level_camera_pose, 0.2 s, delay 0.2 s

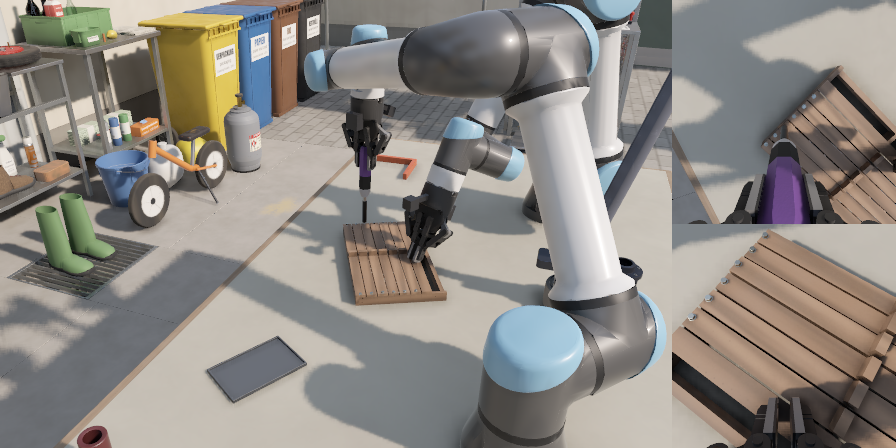R 170 641 1081, -35 90 -27, -62 -1 79, 9. L 61 492 1257, -2 100 -1, 74 1 -67, 27. Camera 1454, -1 47 88, 100 2 0
R542660520465590473438499579009 L515623564498600499574501433027

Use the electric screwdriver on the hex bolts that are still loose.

R542662520465590474438499579009 L516623564499600500574500433017
